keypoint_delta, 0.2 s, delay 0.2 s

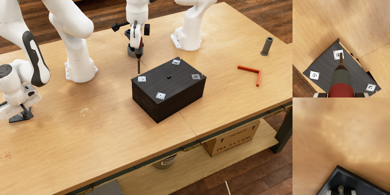R -597 981 861, -4 100 4, -70 0 -71, 5. L -36 654 991, -1 100 0, 9 0 100, 36. Camera 998, 0 71 70, 100 0 0

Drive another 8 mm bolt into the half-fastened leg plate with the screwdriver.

R500500500497500497503500503 L500499500497500465503500535
